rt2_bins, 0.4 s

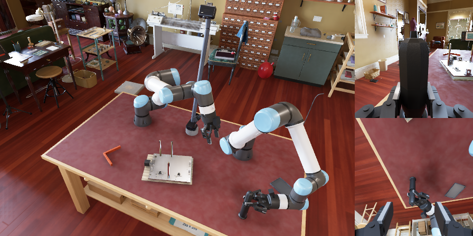R 462 282 430, 10 32 -94, -97 26 -1, 60. L 540 539 143, 40 -92 -1, -92 -40 0, 32. Camera 1371 488 1252, -72 -33 -61, -42 91 2

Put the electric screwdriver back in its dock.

0 128 128 128 128 128 128 75 128 128 125 128 128 128 189
